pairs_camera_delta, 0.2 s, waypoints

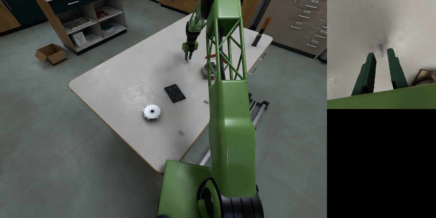R 200 -408 1131, 0 57 82, 94 -27 19, 24. Base. Head 10 55. Camera 725, 0 -57 -82

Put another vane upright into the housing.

position x=+0 y=+7 z=+7 grip=-7
